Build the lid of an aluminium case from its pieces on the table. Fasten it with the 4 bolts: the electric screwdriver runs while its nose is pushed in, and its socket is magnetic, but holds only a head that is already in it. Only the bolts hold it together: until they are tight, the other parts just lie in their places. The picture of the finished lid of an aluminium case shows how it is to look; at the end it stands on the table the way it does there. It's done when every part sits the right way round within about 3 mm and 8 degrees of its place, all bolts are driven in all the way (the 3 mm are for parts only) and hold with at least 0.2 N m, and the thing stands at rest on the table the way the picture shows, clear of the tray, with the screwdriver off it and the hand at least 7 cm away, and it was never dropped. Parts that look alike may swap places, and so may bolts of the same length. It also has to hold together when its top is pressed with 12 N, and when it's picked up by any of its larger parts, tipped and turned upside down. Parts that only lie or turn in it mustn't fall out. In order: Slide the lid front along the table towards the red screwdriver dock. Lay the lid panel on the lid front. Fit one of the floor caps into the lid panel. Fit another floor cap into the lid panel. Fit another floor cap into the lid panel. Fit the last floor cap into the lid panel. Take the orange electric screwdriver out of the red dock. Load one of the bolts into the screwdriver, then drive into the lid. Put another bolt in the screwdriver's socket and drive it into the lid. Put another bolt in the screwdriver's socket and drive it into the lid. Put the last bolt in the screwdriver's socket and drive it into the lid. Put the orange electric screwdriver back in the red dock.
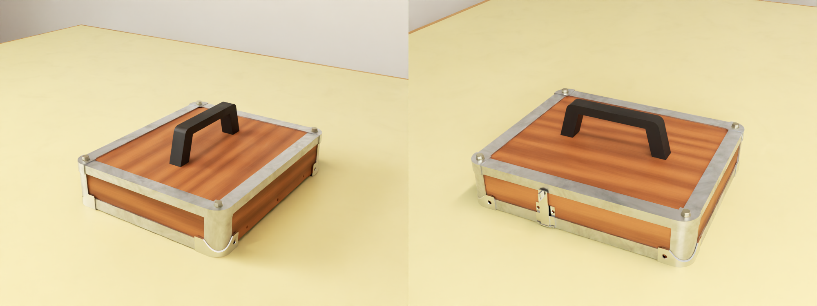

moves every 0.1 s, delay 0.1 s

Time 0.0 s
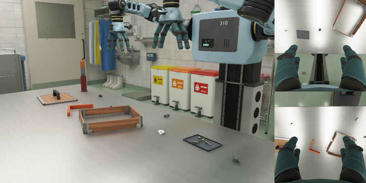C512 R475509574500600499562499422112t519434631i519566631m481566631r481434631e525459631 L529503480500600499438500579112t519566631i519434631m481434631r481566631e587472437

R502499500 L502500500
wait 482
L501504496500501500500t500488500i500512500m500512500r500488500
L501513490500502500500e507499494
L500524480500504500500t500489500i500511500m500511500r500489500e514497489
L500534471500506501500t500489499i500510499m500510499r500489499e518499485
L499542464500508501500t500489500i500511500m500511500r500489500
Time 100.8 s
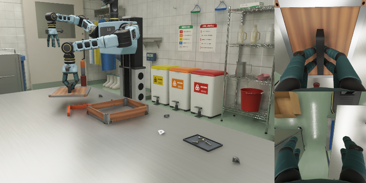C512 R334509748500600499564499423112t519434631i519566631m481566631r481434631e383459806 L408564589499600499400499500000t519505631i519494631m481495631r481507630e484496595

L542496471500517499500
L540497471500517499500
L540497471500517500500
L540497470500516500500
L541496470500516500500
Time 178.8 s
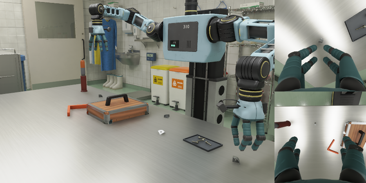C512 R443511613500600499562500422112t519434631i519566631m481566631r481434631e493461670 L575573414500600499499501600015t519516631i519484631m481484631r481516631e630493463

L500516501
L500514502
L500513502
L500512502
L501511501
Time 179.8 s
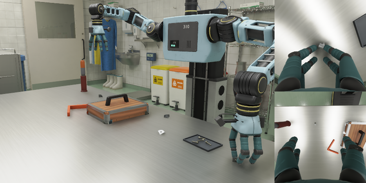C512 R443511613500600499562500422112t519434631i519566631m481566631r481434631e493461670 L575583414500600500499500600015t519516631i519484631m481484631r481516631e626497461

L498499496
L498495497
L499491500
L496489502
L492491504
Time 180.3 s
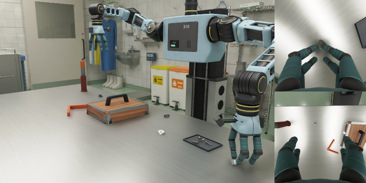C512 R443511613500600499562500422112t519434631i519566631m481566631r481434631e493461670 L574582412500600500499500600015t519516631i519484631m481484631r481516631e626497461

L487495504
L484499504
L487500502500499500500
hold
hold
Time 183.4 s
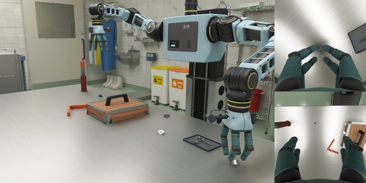C512 R443511613500600499562500422112t519434631i519566631m481566631r481434631e493461670 L568580413500600500498500600015t519516631i519484631m481484631r481516631e623498460

L501510498
L500510499
L500509499
L501506498
L501503496
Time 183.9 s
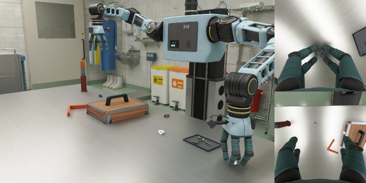C512 R443511613500600499562500422112t519434631i519566631m481566631r481434631e493461670 L568584413500600500498500600015t519516631i519484631m481484631r481516631e621499460

L501500494
L501498493
L502498493
hold
L501499500
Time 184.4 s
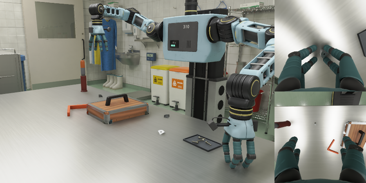C512 R443511613500600499562500422112t519434631i519566631m481566631r481434631e493461670 L568584410500600500498500600015t519516631i519484631m481484631r481516631e620500460

L500499505
L500500508
L500501508
L501502505
hold
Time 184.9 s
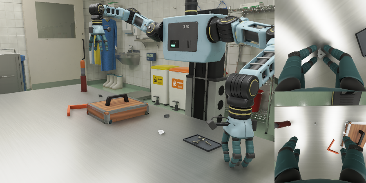C512 R443511613500600499562500422112t519434631i519566631m481566631r481434631e493461670 L568584412500600499498501600015t519516631i519484631m481484631r481516631e621500460

L501501501
Lt500497500i500504500m500503500r500497500
Lt500495500i500505500m500505500r500495500
Li500505500
Lt500495500i500505500m500505500r500495500
Lt500495500i500505500m500505500r500495500
Lt500495500i500505500m500505500r500495500
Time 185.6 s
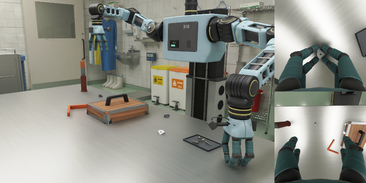C512 R443511613500600499562499422112t519434631i519566631m481566631r481434631e493461670 L568584412500600499498501600006t519511631i519488631m481489631r481511631e621500460

Lt500495500i500506500m500505500r500495500
Lt499500500i500502500m500501500r500499500
Lt500498500i500504499m500503499r500497499
Lt500498499m500504498
Lr500497499
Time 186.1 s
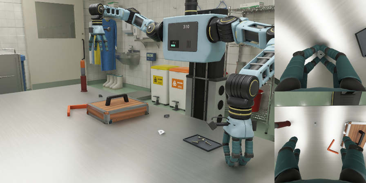C512 R443511613500600499562499422112t519434631i519566631m481566631r481434631e493461670 L568584412500600499498501600000t519506631i519493631m481493631r481507631e621500460

L501499500m500503499
L501496500m500502500
L501493500r500498499
L501489501i500502499
L501486501
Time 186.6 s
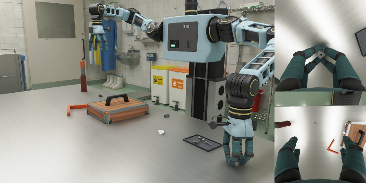C512 R443511613500600499562500422112t519434631i519566631m481566631r481434631e493461670 L568583412500600500498500600000t519504630i519494631m481495631r481506631e622499460

L501483500
L500486500m500502499
hold
hold
hold
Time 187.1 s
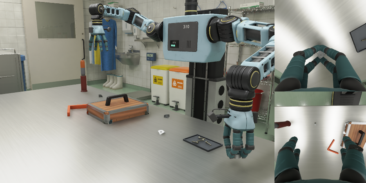C512 R443511613500600499562500422112t519434631i519566631m481566631r481434631e493461670 L568578412500600499498501600000t519504630i519494631m481495631r481506631e623497460

hold
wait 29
L498496506500498500500
L495493513500496500500
L492489521500494500500
L490487527500492500500
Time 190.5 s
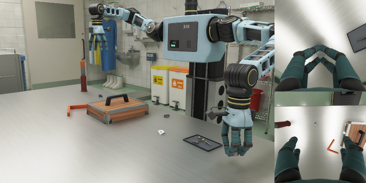C512 R443511613500600499562500422112t519434631i519566631m481566631r481434631e493461670 L567576415500600499494501600000t519504630i519494631m481495631r481506631e624497461

L486483534500490500500
L484480539500488500500
L481478542501487501500
L482477544501486500500
L481478545501486500500
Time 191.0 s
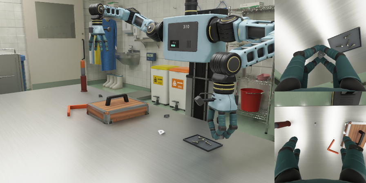C512 R443511613500600499562500422112t519434631i519566631m481566631r481434631e493461670 L560568431499600499477501597000t519504630i519494631m481495631r481506631e628494462

L481479545501485500500
L480481545501485500500
L479482545501485500500e491497496
L479484546501486500500
L479484547501486500500
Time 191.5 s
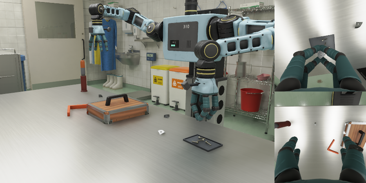C512 R443511613500600499562500422112t519434631i519566631m481566631r481434631e493461670 L551560450500600499457501590000t519504630i519494631m481495631r481506631e626493461

L479485547501485500500
L479485547501485500500
L479488546500485500500
L479490547500485500500
L479493546500485500500e469504493
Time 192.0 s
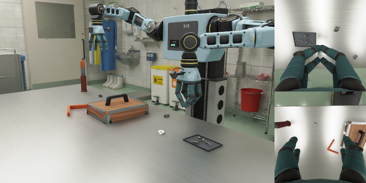C512 R443511613500600499562500422112t519434631i519566631m481566631r481434631e493461670 L542555470500600499438501578000t519504630i519494631m481495631r481506631e618495458

L479493546501486501500
L480494546501486501500
L481495548501486501500m500502499
L481495548500486500500
L479495550500487500500
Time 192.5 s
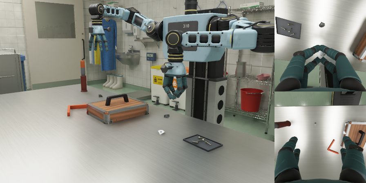C512 R443511613500600499562500422112t519434631i519566631m481566631r481434631e493460670 L534552490499600499423500564000t519504630i519494631m481495631r481506631e602498457

L478496550501487500500e449507504
L478499551501486500500
L479501550501486500500
L478502549500486501500
L478503548500486501500
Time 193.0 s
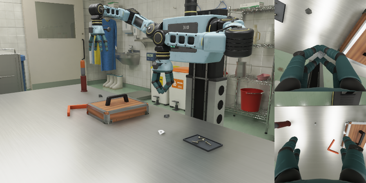C512 R443511613500600499562500422112t519434631i519566631m481566631r481434631e493462670 L524552512500600499412501547000t519504630i519494631m481495631r481506631e580501461

L479504547500486501500
L481505546501487501500
L481506545501487501500
L483507540501488501500
L484507534501489501500
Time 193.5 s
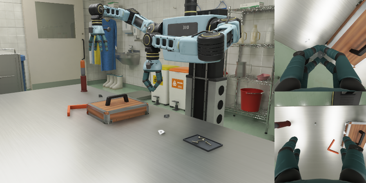C512 R443511613500600499562500422112t519434631i519566631m481566631r481434631e493462670 L515554531500600499404501528000t519504630i519494631m481496631r481506631e561505472

L487505528501491501500
L490503523500493501500
L495502516
hold
hold
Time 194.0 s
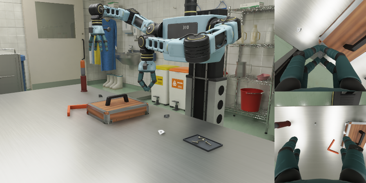C512 R443511614500600499562499422112t519434631i519566631m481566631r481434631e493462670 L511556541500600499402500519000t519504630i519494631m481496631r481506631e554506479

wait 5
Lr501498499
Lr501498499
Lr501498499
hold
hold
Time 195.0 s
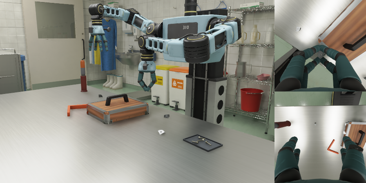C512 R443511613500600499562499422112t519434631i519566631m481566631r481434631e493462670 L511556541500600499402500519000t519504630i519494631m481496631r481505630e554506478

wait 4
L501501499
L501508497
L502515494
L502520493
L503521492501501500500
L503520493
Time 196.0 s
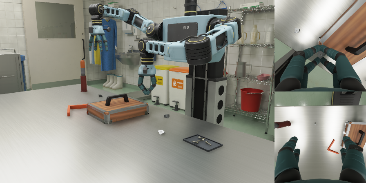C512 R443511613500600499562499422112t519434631i519566631m481566631r481434631e493462670 L511562539500600499402500520000t519504630i519494631m481496631r481505630e556509477

L503517494500501500500
L502513496
L502511498i501501499
L502509499i501501499
L502508499i501501500r501498500
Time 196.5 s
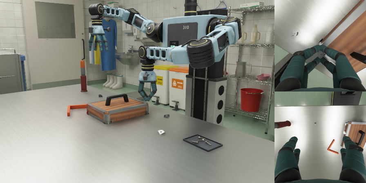C512 R443511613500600499562499422112t519434631i519566631m481566631r481434631e493462670 L512568537500600499402500521000t519504630i519494630m481496631r481505630e558511477

L502506499i501502500r501498500
L502505499r501498499
Li501502499r501498499
Li501501499r501498499
Li501501499r501498499
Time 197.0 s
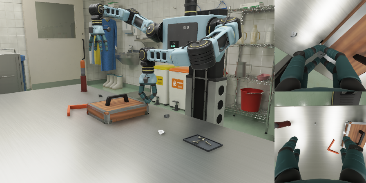C512 R443511613500600499562499422112t519434631i519566631m481566631r481434631e493462670 L512570537500600499402500521000t519504630i519494631m481495631r481505631e558512477

Li501501499r501498499
Li501502499r501498499
Lr501498499
Li501502500r501498499
Li501501500r501498499
Li501501500r501499500
Li501502499r501499499
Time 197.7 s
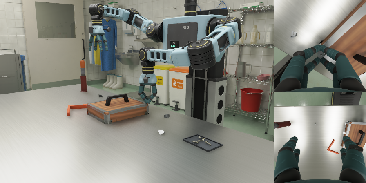C512 R443511613500600499562499422112t519434631i519566631m481566631r481434631e493462670 L512570537500600499402500520000t519504630i519494631m481495631r481505631e558512477

Li501502499r501498499
Li501502499r501498499
Li501501499r501498499
Li501501500r501498500
Li501501500r501498500
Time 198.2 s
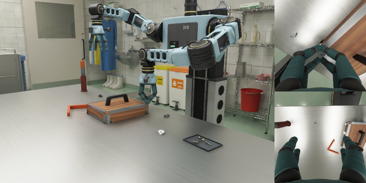C512 R443511613500600499562499422112t519434631i519566631m481566631r481434631e493462670 L512570537500600499402500520000t519504630i519494631m481495631r481506631e558512477

Lr501498499
Li501502499r501498499
L500500500i501502499r501498499
Li501502499r501498499
Li501501499r501498499
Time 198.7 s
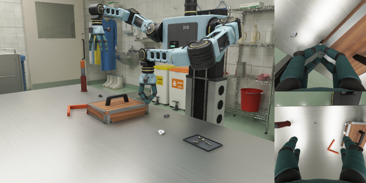C512 R443511613500600499562499422112t519434631i519566631m481566631r481434631e493462670 L512570537500600499402500520000t519504630i519494631m481495631r481505631e558512477

Li501501499r501498499
Li501501499r501498499
Li501502500r501498500
Li501502500r501499499
Li501502500r501498499
Li501502499r501498499
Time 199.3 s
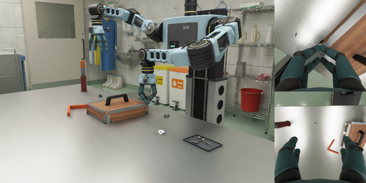C512 R443511613500600499562499422112t519434631i519566631m481566631r481434631e493462670 L511570537500600499402500520000t519504630i519494631m481495631r481505631e558512477

Li501501499r501498499
Li501501499r501498499
Li501501499r501498499
Li501502499r501498499
Li501502500r501498500
Li501502500r501498500
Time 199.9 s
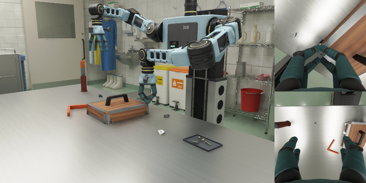C512 R443511613500600499562499422112t519434631i519566631m481566631r481434631e493462670 L511570537500600499402500520000t519504630i519494630m481495631r481505630e558512477

Lr501498499
Li501501499r501498499
Li501501499r501498499
L501500499i501501499r501498499
Li501502499r501498499
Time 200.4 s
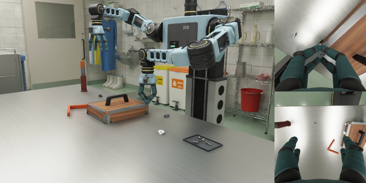C512 R443511613500600499562499422112t519434631i519566631m481566631r481434631e493462670 L511571537500600499402500521000t519504630i519494631m481495631r481505631e558512477

Li501502499r501498499
Lr501498499
Li501501500r501498499
Li501501500r501498499
Li501501500r501499499
Li501502499r501499499
Li501502499r501498499
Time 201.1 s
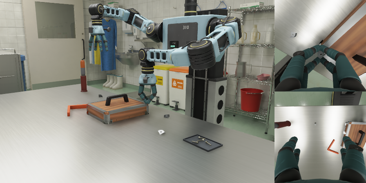C512 R443511613500600499562499422112t519434631i519566631m481566631r481434631e493462670 L511571537500600499402500520000t519504630i519494631m481495631r481505630e558512477

Li501502499r501498499
Li501502499r501498499
Li501502500r501498500
Li501501500r501498500
Li501501499r501498499
Li501502499r501498499
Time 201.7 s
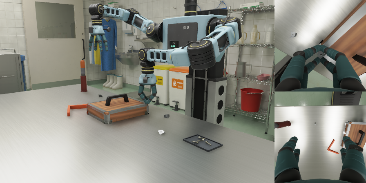C512 R443511613500600499562499422112t519434631i519566631m481566631r481434631e493462670 L511571537500600499402500520000t519504630i519494631m481496631r481506631e558512477

Li501502499r501498499
Li500501500m500501500r501499500
Lt499500500i500500501m500501500r500500501
Lt500502500i500498500m500498500r500502500
Lt500504500i500496500m500496500r500504500
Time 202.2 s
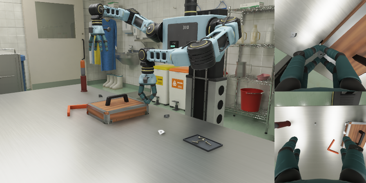C512 R443511613500600499562499422112t519434631i519566631m481566631r481434631e493462670 L511571537500600499402500520000t519505631i519493631m481495631r481506631e558512477

Lt500510500i500490499m500489499r500510499
Lt500521501i500479500m500479500r500521500
Lt500524500i500477500m500476500r500523500
hold
Lt500509500
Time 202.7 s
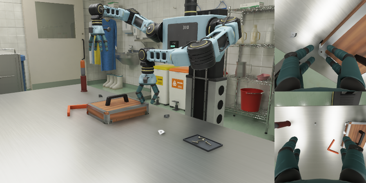C512 R443511613500600499562499422112t519434631i519566631m481566631r481434631e493462670 L511571537500600499402500520039t519528631i519473631m481474631r481527631e558512477

Lt500503500
hold
Lr500501500
L501500498501500503500
L499501495501500508500
L498501492502500514500
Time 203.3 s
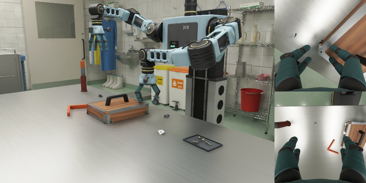C512 R443511614500600499562499422112t519434631i519566631m481566631r481434631e493462670 L511571536497600500402497520050t519533631i519467631m481467631r481533631e559512476

L496502491503500517500
L495502492503500516500
L494503494
L494503497
L495502499
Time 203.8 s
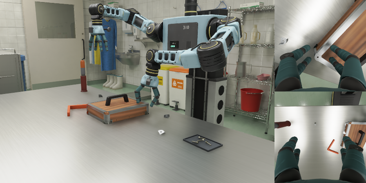C512 R443511613500600499562499422112t519434631i519566631m481566631r481434631e493462670 L508572533479598503404479520050t519533631i519467631m481467631r481533631e566513471

L497500500500500501500
L497499500
L497499499
L497500500
L500500500
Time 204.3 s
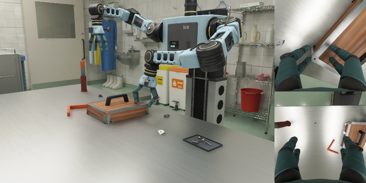C512 R443511613500600499562499422112t519434631i519566631m481566631r481434631e493462670 L506572533478598503405478520050t519533631i519467631m481467631r481533631e565513472

L504500499
L507498499
L509496498
L507493499
L505489499
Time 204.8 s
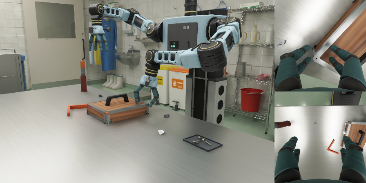C512 R443511613500600499562499422112t519434631i519566631m481566631r481434631e493462670 L508571533478597503405478520050t519533631i519467631m481467631r481533631e566512471

L502488500
L502491500
hold
hold
hold
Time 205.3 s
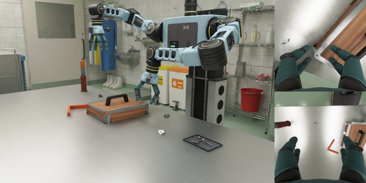C512 R443511613500600499562499422112t519434631i519566631m481566631r481434631e493462670 L508568533478598503405478520050t519533631i519467631m481467631r481533631e566511470

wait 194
L501495500
L501487500t500499500i500501500m500501500r500499500
L503483500499502500500t500488500i500512500m500512500r500488500
L507484499498506499500
L513491497497513498500t500488500i500512500m500512500r500488500
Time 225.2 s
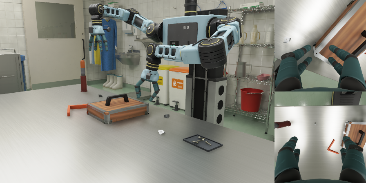C512 R443511613500600499562499422112t519434631i519566631m481566631r481434631e493462670 L509564533478598502405478523034t519524631i519474631m481474631r481525631e566509470

L520498495496520496500t500499500i500503500m500502500r500498500
L526505493495525495500t500492497i500513496m500513496r500487496
L530509492494528494500t500483493i500526489m500526489r500474489
L532510491495530494500t500475488i500536480m500536480r500464480
L532511491495530494500t500480491i500529483m500529483r500471483
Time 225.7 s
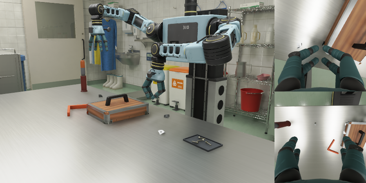C512 R443511613500600499562499422112t519434631i519566631m481566631r481434631e493462670 L519565530485599502418487556000t519508626i519497625m481495625r481505626e570506466

L533511492496530494500t500487495i500517490m500520489r500480489
L533511493496530494500t500509506i500487507m500489506r500511506
L532511492497530494500t500509505i500487506r500511505
L531511491497529494500m500490504
L528510491498526494500
